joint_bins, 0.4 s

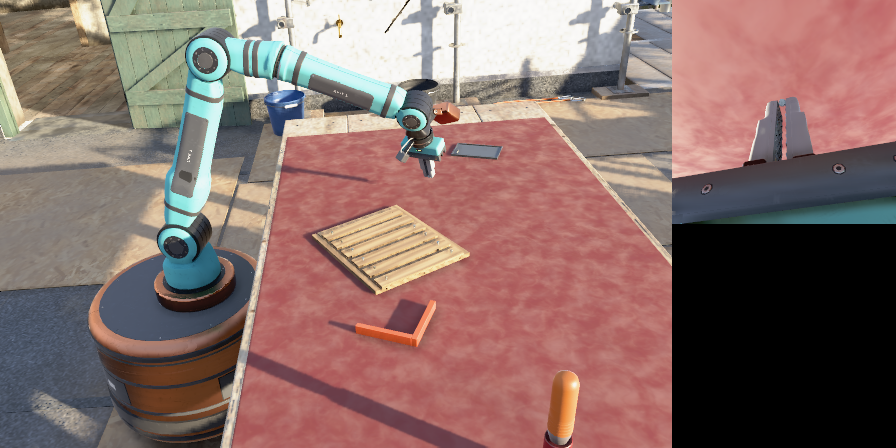R joints 10 15 97 22 61 -78, 818 -63 68, 20 29 -94, -84 53 -1, 6. Base. Camera 611 -1668 832, -4 87 -49, 100 0 -8

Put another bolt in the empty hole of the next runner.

145 125 131 93 140 122 0 128 128 128
